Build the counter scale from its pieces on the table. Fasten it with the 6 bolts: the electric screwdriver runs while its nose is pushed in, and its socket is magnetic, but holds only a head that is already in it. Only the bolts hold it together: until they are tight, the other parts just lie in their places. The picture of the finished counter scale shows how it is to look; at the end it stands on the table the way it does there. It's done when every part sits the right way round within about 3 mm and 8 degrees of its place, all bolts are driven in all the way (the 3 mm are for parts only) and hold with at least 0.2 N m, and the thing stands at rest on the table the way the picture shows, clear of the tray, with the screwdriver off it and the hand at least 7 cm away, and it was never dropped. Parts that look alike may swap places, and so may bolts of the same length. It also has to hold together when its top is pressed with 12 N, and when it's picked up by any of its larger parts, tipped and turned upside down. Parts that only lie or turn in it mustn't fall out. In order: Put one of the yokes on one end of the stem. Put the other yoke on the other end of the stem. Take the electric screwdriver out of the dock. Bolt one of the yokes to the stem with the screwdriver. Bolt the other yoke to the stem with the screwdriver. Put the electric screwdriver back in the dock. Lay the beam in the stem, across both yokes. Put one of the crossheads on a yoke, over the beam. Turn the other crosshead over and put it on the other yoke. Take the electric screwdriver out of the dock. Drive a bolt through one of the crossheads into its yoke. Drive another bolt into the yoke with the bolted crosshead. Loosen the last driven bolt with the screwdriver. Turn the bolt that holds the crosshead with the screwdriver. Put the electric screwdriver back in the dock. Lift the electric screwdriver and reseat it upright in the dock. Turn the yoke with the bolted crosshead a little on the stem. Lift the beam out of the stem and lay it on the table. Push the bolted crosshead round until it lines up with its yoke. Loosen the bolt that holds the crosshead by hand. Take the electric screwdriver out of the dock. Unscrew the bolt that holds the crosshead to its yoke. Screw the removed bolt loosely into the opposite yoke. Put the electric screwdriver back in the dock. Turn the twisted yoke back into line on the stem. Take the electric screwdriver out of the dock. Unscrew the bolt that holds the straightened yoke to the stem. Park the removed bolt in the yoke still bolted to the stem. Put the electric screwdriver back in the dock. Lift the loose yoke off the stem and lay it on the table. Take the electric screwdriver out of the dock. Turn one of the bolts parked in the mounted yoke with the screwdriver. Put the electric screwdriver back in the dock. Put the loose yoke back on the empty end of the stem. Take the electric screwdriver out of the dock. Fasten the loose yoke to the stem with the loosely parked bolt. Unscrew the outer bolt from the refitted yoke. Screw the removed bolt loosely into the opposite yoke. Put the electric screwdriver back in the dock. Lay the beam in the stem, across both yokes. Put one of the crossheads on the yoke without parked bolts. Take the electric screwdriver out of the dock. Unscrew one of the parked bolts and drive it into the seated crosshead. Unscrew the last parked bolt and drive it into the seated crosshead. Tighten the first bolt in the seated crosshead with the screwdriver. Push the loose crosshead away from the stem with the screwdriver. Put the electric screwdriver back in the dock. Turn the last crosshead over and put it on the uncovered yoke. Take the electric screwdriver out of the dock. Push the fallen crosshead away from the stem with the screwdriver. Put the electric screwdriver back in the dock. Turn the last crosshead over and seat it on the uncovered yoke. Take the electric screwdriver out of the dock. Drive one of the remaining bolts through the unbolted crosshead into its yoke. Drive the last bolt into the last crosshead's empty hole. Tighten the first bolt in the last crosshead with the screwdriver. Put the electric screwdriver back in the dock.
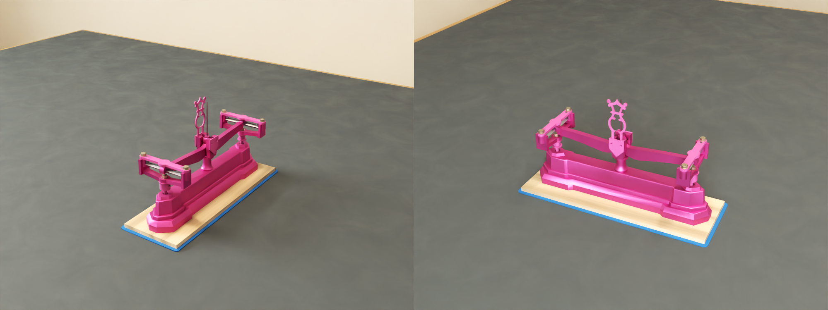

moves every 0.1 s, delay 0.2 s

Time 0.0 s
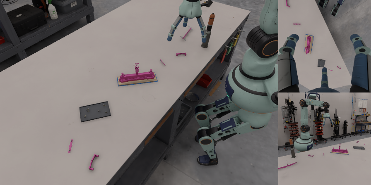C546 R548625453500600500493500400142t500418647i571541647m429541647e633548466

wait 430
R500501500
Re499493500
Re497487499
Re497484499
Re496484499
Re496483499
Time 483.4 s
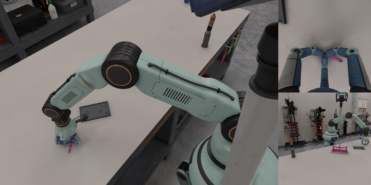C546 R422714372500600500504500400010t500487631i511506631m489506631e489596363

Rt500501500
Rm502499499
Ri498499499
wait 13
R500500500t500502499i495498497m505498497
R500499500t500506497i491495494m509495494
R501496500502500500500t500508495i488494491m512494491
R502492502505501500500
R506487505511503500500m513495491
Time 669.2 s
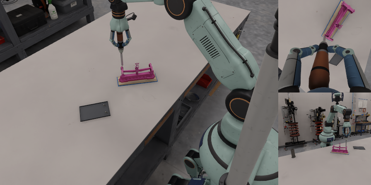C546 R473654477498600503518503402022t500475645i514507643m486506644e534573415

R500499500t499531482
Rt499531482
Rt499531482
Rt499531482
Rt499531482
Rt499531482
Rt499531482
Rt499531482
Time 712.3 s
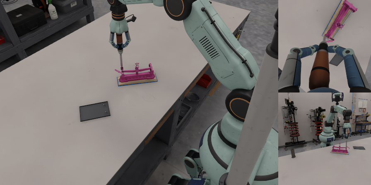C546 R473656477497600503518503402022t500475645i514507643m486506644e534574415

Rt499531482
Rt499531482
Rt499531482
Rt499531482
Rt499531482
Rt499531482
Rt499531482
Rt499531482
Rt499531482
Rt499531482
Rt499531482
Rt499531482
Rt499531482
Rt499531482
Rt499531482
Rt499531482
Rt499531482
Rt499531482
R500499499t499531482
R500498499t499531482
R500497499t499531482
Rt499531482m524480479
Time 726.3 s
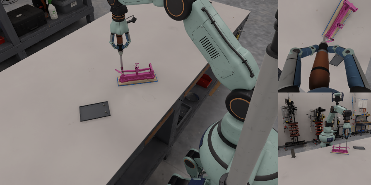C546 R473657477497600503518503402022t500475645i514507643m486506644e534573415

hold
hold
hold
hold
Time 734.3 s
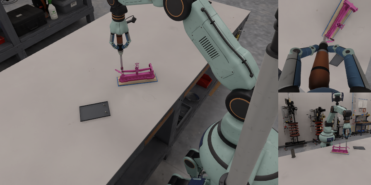C546 R473658477497600503518503402022t500475645i515507644m486507644e534574415

R500509499
R500502500
R501495500
Ri472484480m520477481
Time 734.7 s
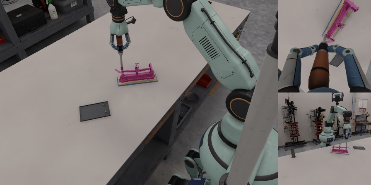C546 R472659477497600503518504402022t500475645i516506643m487507644e534574415

R500499500
Ri474482480
Rm523479480
Ri476481480
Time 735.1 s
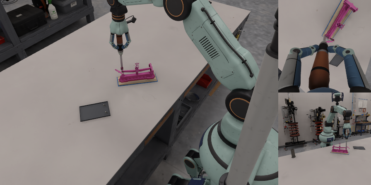C546 R473658477497600503518503402022t500475645i514508643m485506644e534574415

hold
hold
hold
R500500500
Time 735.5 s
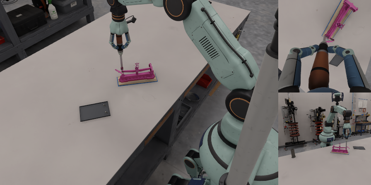C546 R472658477497600503518503402022t500475645i513508643m485506644e534574415

R500502500m524480479
R500507500i476480480
R500509500
R501502500
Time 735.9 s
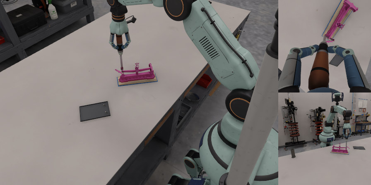C546 R472658477497600503518503402022t500475645i514508643m485506644e534574415

R501495500i474482480m521479481
R501496500i471484480m519477482
R500498500i473482479
Rm522479480
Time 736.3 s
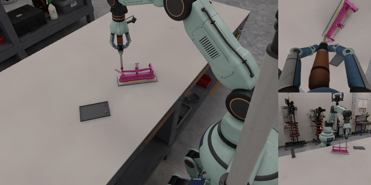C546 R473658477497600503518503402022t500475645i515507644m487507644e534574415

hold
hold
hold
hold
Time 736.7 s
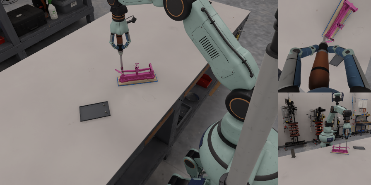C546 R473658477497600503518503402022t500475645i514508644m485506644e534574415

hold
R500499500
R500501500
R500506499
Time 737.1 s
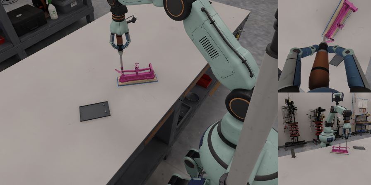C546 R473658477497600503518503402022t500475645i514508644m485506644e534574415

R501511499
R500505499
R500495499i474482480m522479481
R501495500i471484479m518477482
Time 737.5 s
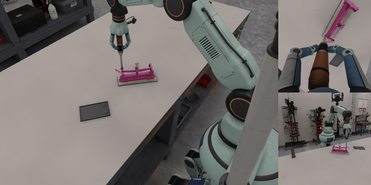C546 R473659477497600503518504402022t500475645i515507643m486507644e534574415

hold
Rm521478481
Rm523479480
Ri476481480
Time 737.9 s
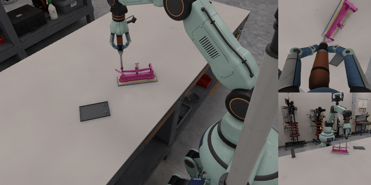C546 R473658477497600503518503402022t500475645i514508643m485506644e534574415

hold
hold
Ri476480480
hold
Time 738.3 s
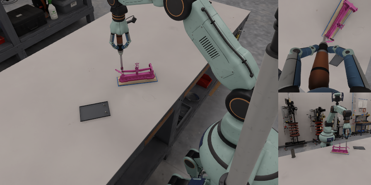C546 R473658477497600503518503402022t500475645i513508643m485506644e534574415

Rm524480480
hold
hold
hold
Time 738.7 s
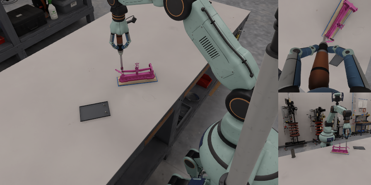C546 R473658477497600503518503402022t500475645i513508644m485506644e534574415

hold
hold
Ri476480479
hold
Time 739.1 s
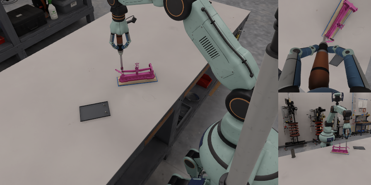C546 R473658477497600503518503402022t500475645i513508644m485506644e534574415

hold
Rm524481480
hold
Ri476479479
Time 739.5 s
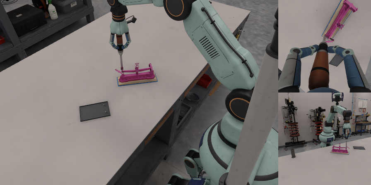C546 R473658477497600503518503402022t500475645i513508644m485506644e534574415

hold
R500497500
R500496500
R500494500
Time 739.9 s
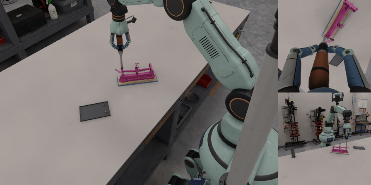C546 R473658477497600503518503402022t500475645i513508644m485506644e534574415

R500492499
R500491497
R501490494
R503492487
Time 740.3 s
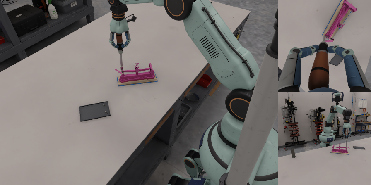C546 R473655477497600503518503402022t500475645i514508644m485506644e534573414

R504494480
R504498475i477479479
R503501474
R502503480
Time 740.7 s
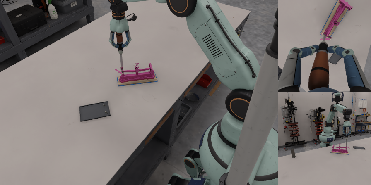C546 R474653472497600503518503402022t500475645i514508644m485506644e536568411

R502503487
R501502493
Rm524482481
hold
